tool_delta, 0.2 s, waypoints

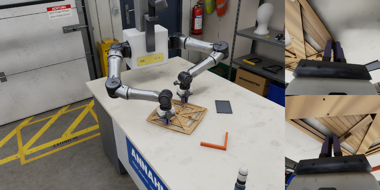R 88 871 1146, 0 100 0, 94 0 33, 9. L 234 870 1372, 0 100 0, 94 0 33, 10. Base. Camera 896, -3 51 86, 100 6 0

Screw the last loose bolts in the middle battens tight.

R499495500500500466501 L499495499500500466500 B500500500
